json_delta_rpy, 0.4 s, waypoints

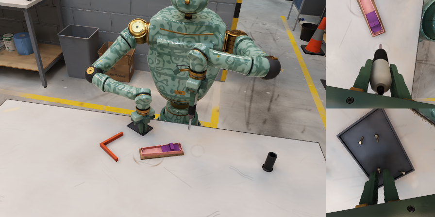R 364 -156 775, 0 0 -100, -67 74 0, 11. L 440 77 1053, 0 0 -100, -97 26 0, 30. Base. Camera 1409 75 1739, -79 -10 -61, -16 99 5

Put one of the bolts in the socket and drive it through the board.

{"right": {"position": {"x": 0.1, "y": 0.0, "z": 0.5}, "grip": 0.00}, "left": {"position": {"x": -0.2, "y": -0.5, "z": 1.2}, "grip": 0.00}, "base": {"forward": 0.0, "left": 0.1, "turn_left": 0.0}}
